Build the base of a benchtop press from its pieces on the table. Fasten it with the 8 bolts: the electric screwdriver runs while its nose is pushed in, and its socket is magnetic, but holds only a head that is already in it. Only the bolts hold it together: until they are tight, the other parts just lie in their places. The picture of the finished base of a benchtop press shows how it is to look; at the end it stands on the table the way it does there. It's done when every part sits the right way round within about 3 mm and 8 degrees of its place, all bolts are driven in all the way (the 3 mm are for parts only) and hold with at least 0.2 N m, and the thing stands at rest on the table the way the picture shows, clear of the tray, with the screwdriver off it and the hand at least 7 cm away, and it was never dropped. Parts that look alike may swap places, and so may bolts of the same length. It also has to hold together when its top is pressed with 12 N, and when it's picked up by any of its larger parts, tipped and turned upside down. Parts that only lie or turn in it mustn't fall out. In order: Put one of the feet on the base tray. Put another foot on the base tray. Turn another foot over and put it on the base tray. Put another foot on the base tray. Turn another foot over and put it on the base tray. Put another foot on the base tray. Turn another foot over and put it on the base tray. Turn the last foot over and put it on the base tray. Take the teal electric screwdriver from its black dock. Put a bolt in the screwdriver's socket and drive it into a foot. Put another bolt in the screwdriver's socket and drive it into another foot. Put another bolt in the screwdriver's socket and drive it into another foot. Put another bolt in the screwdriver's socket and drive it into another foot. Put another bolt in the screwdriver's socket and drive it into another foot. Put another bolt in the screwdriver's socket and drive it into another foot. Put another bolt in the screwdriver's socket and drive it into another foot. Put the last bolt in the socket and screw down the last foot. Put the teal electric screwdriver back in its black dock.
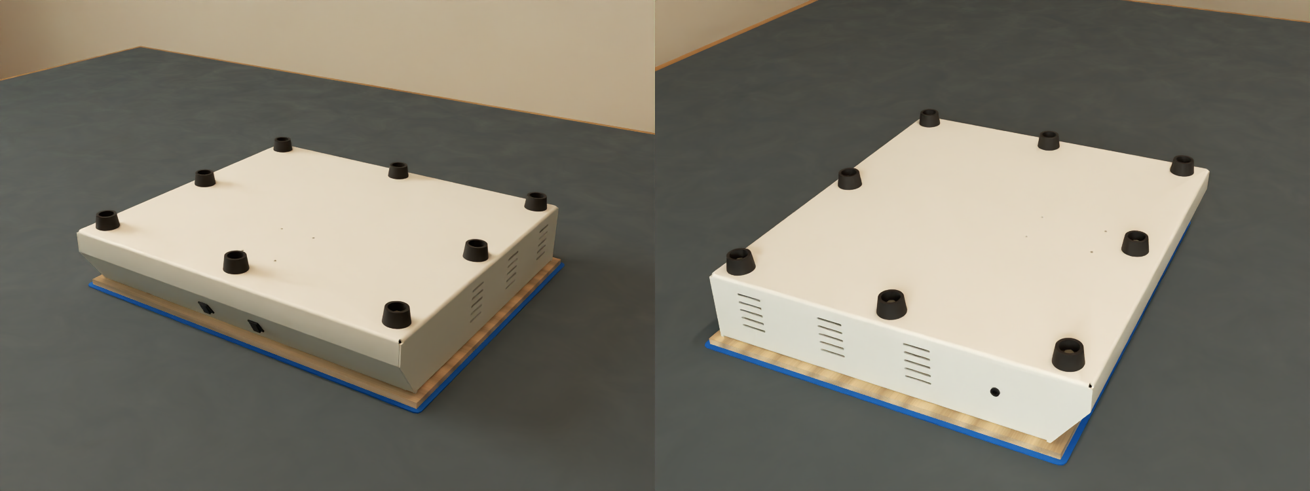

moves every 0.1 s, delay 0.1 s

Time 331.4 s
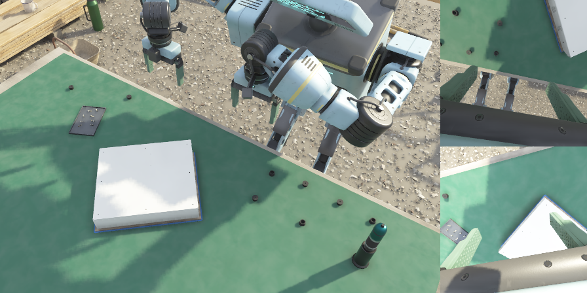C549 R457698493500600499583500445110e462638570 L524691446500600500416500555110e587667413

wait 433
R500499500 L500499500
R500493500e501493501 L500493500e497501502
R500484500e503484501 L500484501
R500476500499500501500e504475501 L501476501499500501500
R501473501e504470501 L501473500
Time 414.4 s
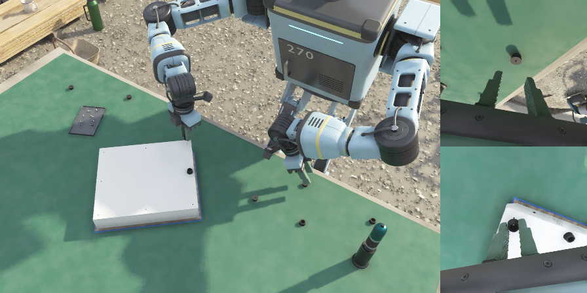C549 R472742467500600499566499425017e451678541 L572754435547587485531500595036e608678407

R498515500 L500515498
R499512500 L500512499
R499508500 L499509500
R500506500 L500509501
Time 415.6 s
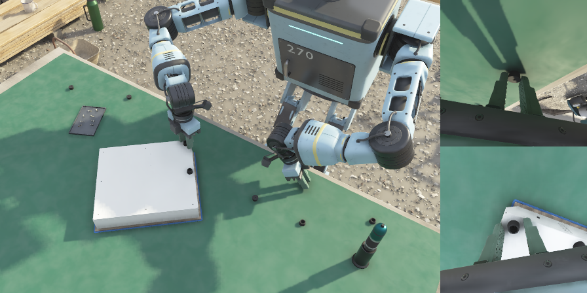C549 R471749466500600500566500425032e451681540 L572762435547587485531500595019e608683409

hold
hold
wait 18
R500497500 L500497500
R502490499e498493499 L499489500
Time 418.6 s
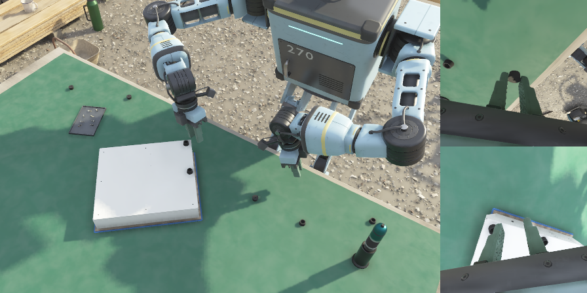C549 R482737462520596482566473430032e450679547 L561747437525597494535497594019e614675404

R518492492488497486500 L481489504508503517500
R517493492488498486500 L481489503509502517500e520498496
R517493493488498486500 L480489503509502517500
R518492493488497486500 L480488504508502517500
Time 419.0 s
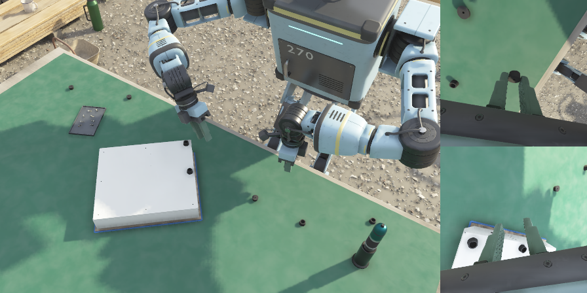C549 R490733458540585467560448439032e450682552 L553742438500600506539495592019e623675403

R518493493488497486504 L480489505508502517500
R517492492487498486500 L480488504508503517500
R517492493487498485500e503510507 L480487504508503517500
R517492493488498486497 L481486504508502516500
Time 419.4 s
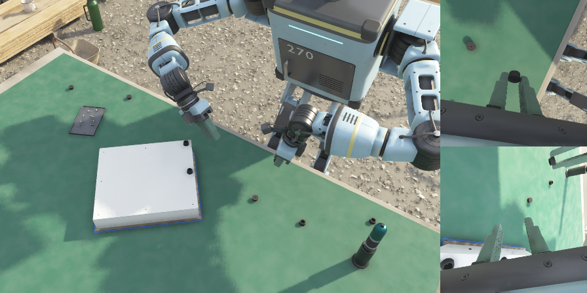C549 R498730455558568455549427453036e452686556 L544737440476595518544494590019e630678402

R517491493488498486500 L481486505508502516500
R517491493488497486500 L482487504508502517500
R516491494488497486500 L482487504508502517500
R516491495488498486500 L482486504509502517500
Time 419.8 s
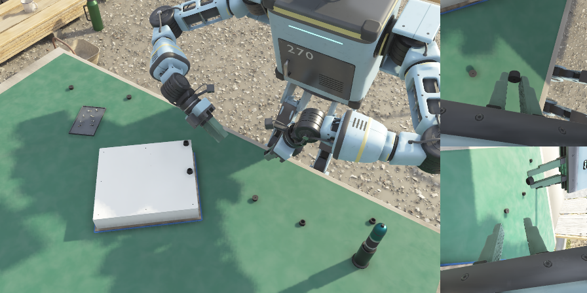C549 R505726452572546447534411469033e454693557 L537731442455584530548495587019e635682403

R516491495488498486500 L482486504508503517500
R516491495488497486500 L482486504508503517500e508511504
R515491495488497486500 L482485503508502516500
R513491495489498487500 L484486503507501515500
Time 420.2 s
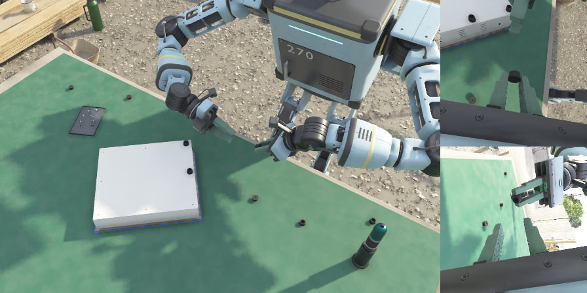C549 R511722450580520444515402487033e460704557 L529725444437566541553497585019e638687405

R512493496491499489500 L487489503506502513500
R509494497493499492500 L490491502505501510500
R506497498495499495500 L493494501503501506500
L497498500502500503500
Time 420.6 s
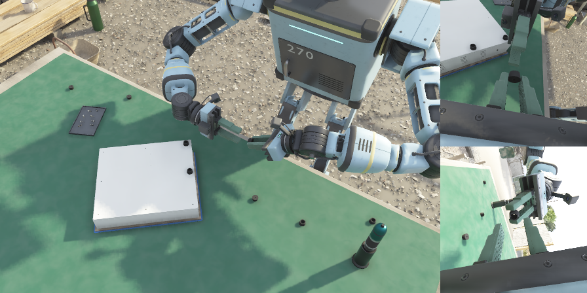C549 R516719449583503444502400498033e464710556 L524721444429552547554499584019e639692406

hold
hold
hold
hold
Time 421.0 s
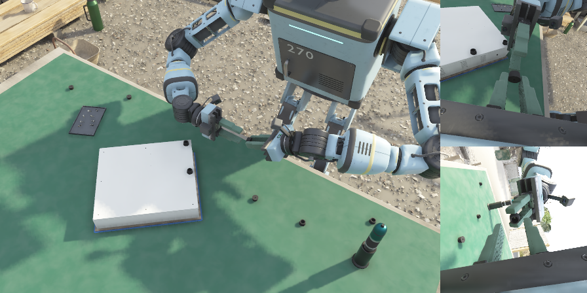C549 R516719448583500445500400500033e465712556 L523720444427550548554499584019e639693407

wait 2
R503499499
R508499495
R511499493
R510500493
R508500495
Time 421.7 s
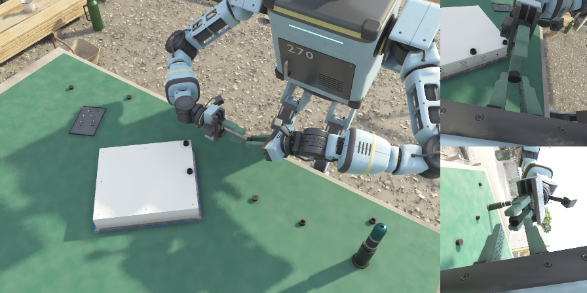C549 R520719446583500445500400500033e466713553 L523720444427550548554499584019e639693407

R508500495
R507499496
hold
hold
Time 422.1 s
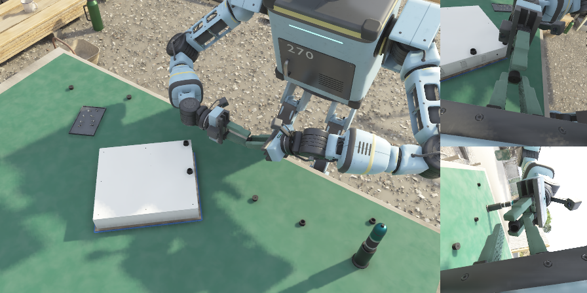C549 R523719444583500445500400500033e466714551 L523720444427550548554499584019e639693407

R500500500500500500467
hold
hold
hold
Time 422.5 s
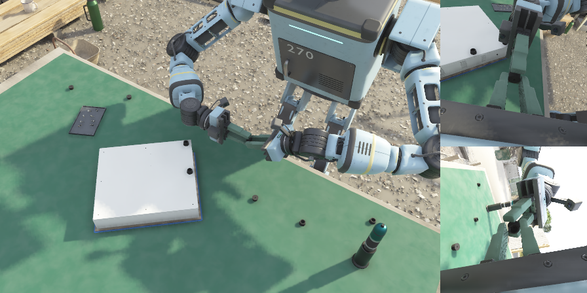C549 R523719444583500445500400500017e466714551 L523720444427550548554499584019e639693407

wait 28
L500500500499500500517
hold
hold
hold
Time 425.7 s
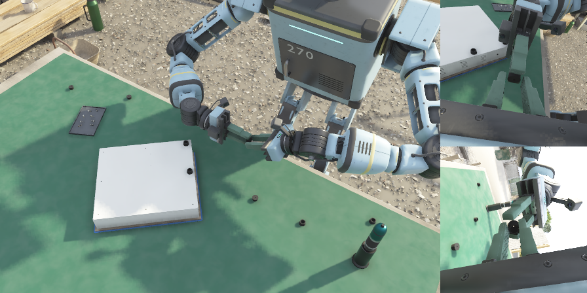C549 R523719444583500445500400500017e466714551 L523720444427550547554500584036e639693407

hold
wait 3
R498500500 L501499499
R490501503 L508496496
R482502506501500500500 L517494491
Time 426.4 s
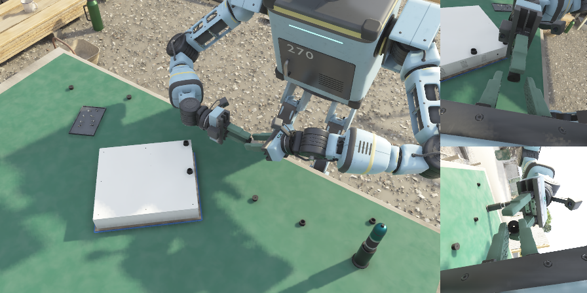C549 R521719445583500445500400500017e466713552 L525719444427550547554500584036e640692407

R475504508503500504500 L529498488499501498500
R471507508506500509500 L541504486497501495500e536487500
R470509507508500513500 L548510484495500491500
R469510506510500515500 L552515483493500489500
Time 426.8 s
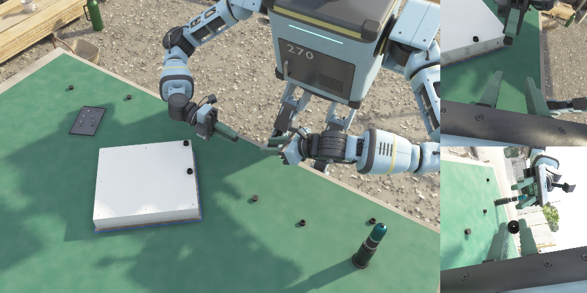C549 R509721448582514445512401493017e461706555 L541720438431557545555500584036e655687407

R468510506511500516500 L553519484492500488500
R467510505511500517500 L553520484492500487500
R467510505511500517500e487474497 L553520484492500487500
R467510505511500517500 L553519483492501487500
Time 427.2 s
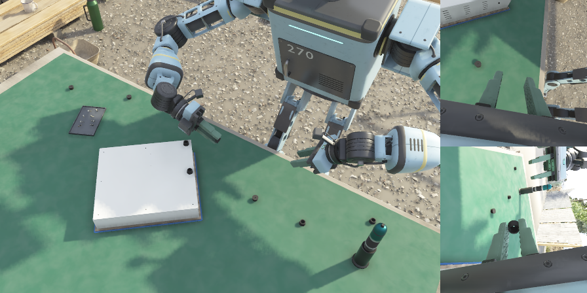C549 R496726450576541449535409477017e455696555 L563728431443573537554500584036e671681411

R467510506511500516500 L553518484492501487500e531483513
R467510506511500516500 L553517484492500488500
R466510506511500517500 L554516484492500488500
R467512507511500517500 L555517485492500487500
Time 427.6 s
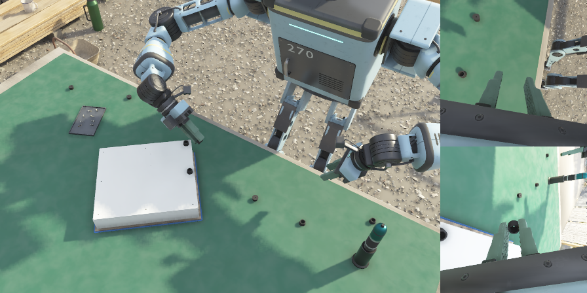C549 R481730453563566458555425464017e452688553 L586736424457586528555500584036e685675417

R467509506511500517500 L554516484492500487500
R467509507511500516500 L554516483492500487500
R467509507511500516500 L554517483492500487500
R466510507511500516500 L555518483492500488500
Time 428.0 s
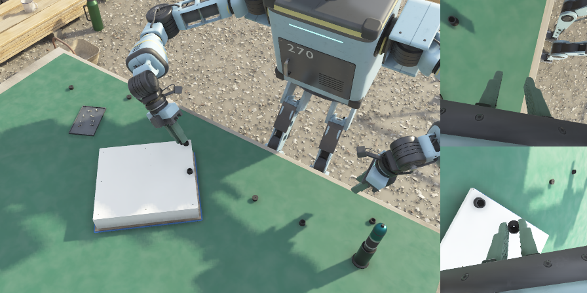C549 R467734456544585470570447453017e451683549 L610743417474595517554500584036e695669425

R466509508511500517500 L555518483492500488500
R465507509511500517500 L555518483492500487500
R464505508510500517500e498489488 L551516485493500488500
R464506507510500516500 L546513488494500490500
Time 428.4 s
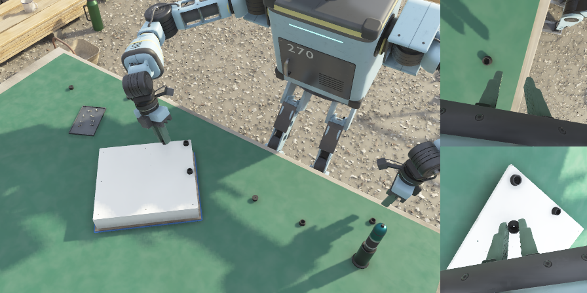C549 R452738460522596484580473447017e451679544 L632750410491599506555500584036e702665433

R467506507510500515500 L535510491495500492500
R472505507509500514500 L524506494496500494500
R479503504507500510500 L512503497
R486502503505500507500 L504501499
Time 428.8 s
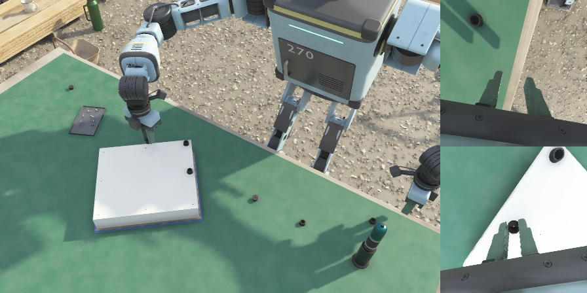C549 R440740462503600497583496445017e451677540 L644753407500600500555500584036e705662436

R493501501
R498500500
hold
hold
hold
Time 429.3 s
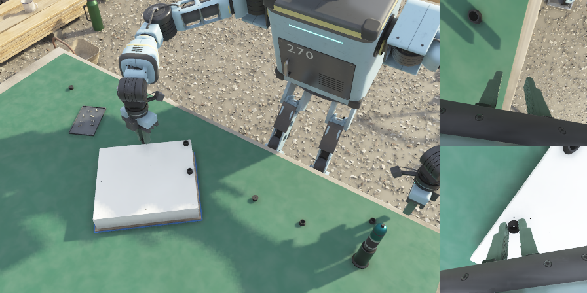C549 R438740462500600499583500445017e451677539 L644753407500600500555500584036e705662436

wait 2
R500505500
R500513500
R500519500
R500517500
R500513500
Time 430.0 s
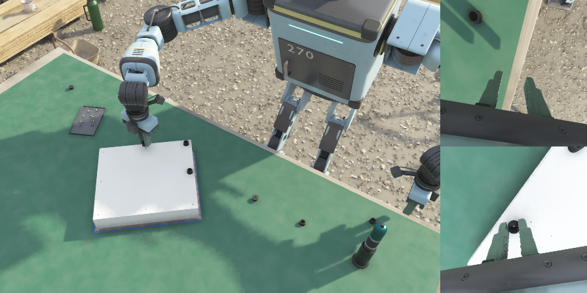C549 R438745462500600499583500445017e452680538 L644753407500600500555500584036e705662436

R500509500
R500506500500500501515
hold
hold
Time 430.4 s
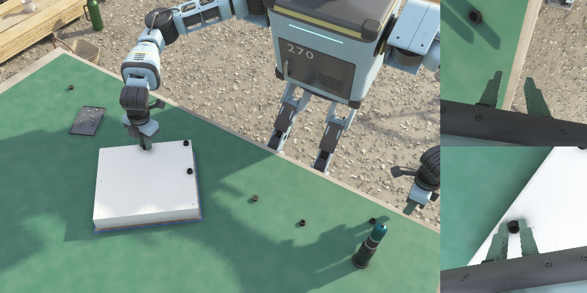C549 R438749463499600499583500445032e452681538 L644753407500600500555500584036e705662436

R500500500
R500500500
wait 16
R500499500
R500491500
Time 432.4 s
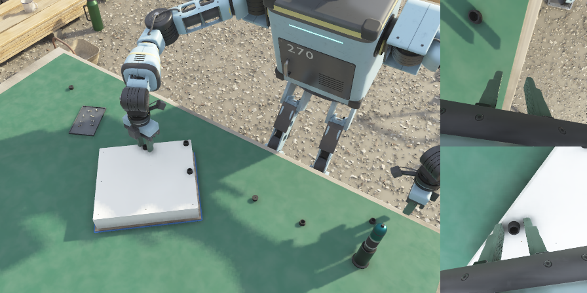C549 R438749462499600499583500445032e452681538 L644753407500600500555500584036e705662436

R500482500
R500479499e497489501
R500482500
R500489500
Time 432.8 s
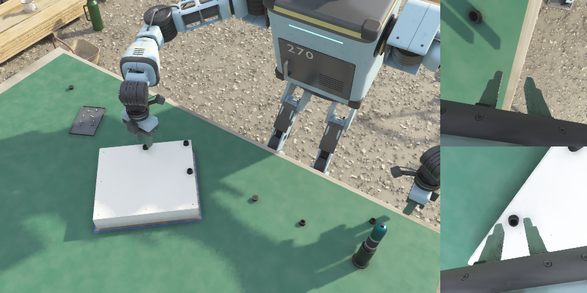C549 R438741462499600499583500445032e451678538 L644753407500600500555500584036e705663436

R500496500
hold
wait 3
B503496500
B507492500
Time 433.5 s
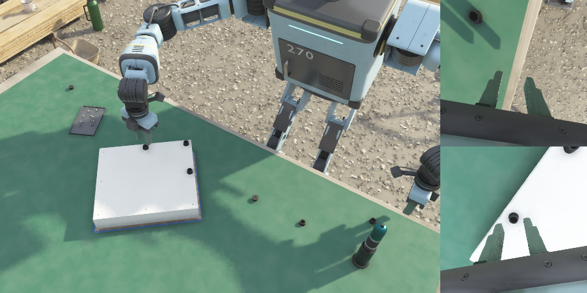C549 R438740462499600499583500445032e450677539 L643753407500600500555500584036e704663436

B511487500
B515482500
B519477500
R499500500 B522473500
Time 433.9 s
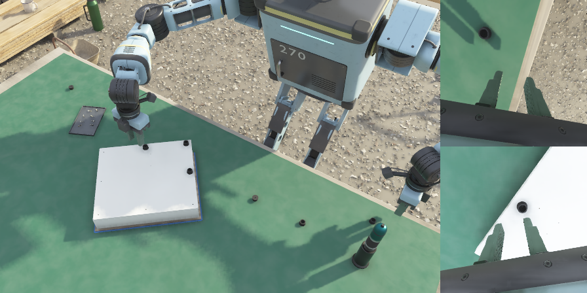C549 R428740461499600499583500445032e441677537 L634753406500600500555500584036e695662435

B524470500
B526468500
B528466500
B530464501
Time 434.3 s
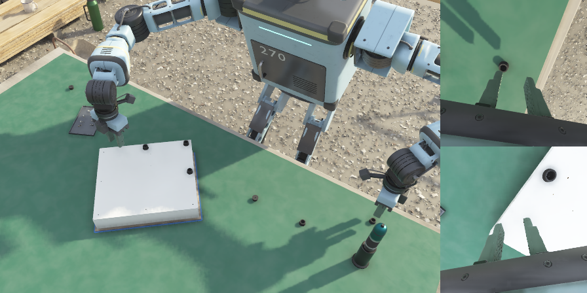C549 R410740459499600499583500445032e423677536 L616753404500600500555500584036e678663433

B531462501
B531462500
B531462500
B530463500
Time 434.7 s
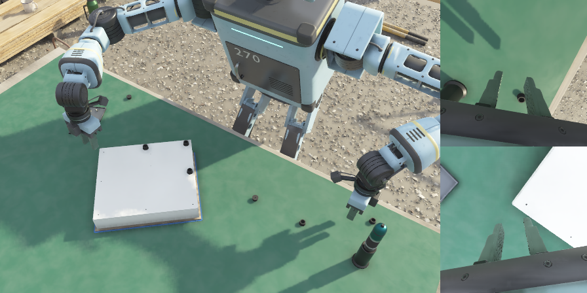C549 R389740457499600499583500445032e402677533 L595753402500600500554500584036e657663431

B529465500
B527468500
B524471500
B521474500
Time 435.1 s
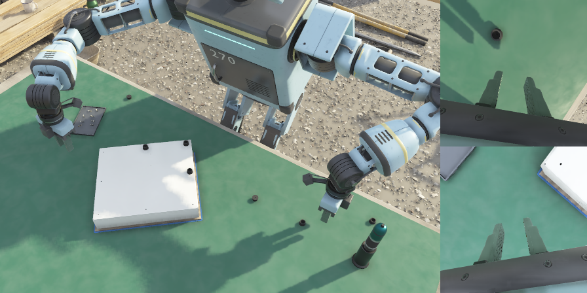C549 R371740455499600499583500445032e384677531 L577753400500600500554500584036e639663429

B519477500
B516481500
B512486500
B507491500
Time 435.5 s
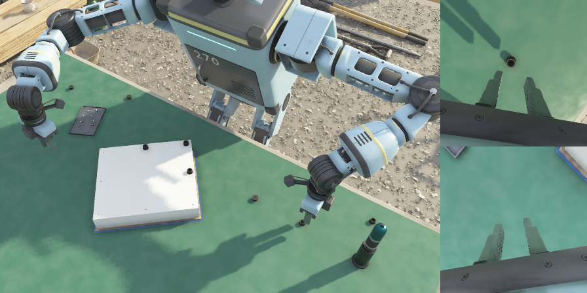C549 R360740454500600499583500445032e373677530 L566753399500600500554500584036e628663428

hold
hold
hold
hold
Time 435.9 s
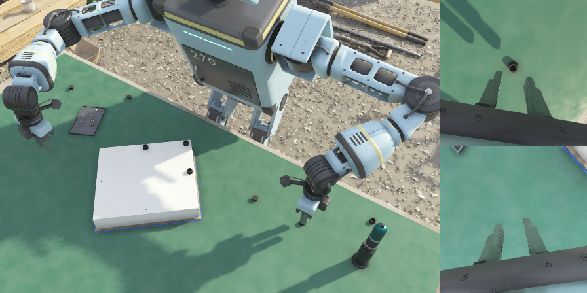C549 R360740454499600499583500445032e372677530 L565753399500600500554500584036e627663428

hold
hold
hold
hold
hold
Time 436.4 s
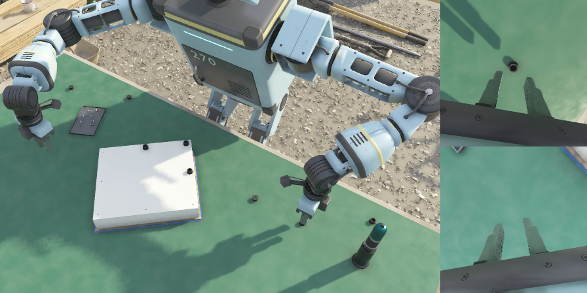C549 R359740454499600499583500445032e372677530 L565753399500600500554500584036e627663428

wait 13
L499504501
L497510502
L497514502
L497515500
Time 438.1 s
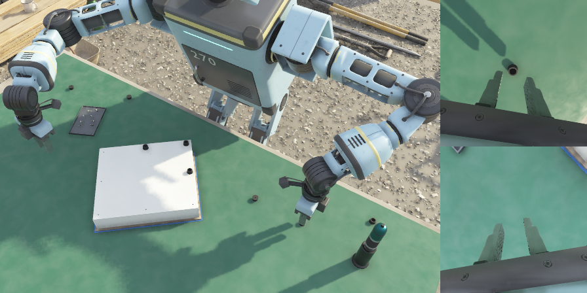C549 R359740454499600499583500445032e372677530 L564757400500600500554500584036e625664427

L498514500
L499511501
L500508501
L500508500
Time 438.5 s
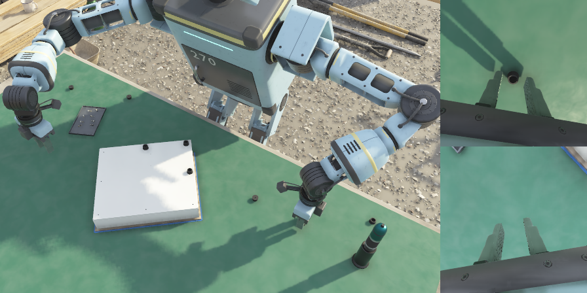C549 R359740454499600499583500445032e372677530 L564762400500600501554500584036e624666425

L500506500
hold
hold
L500499500500500500464
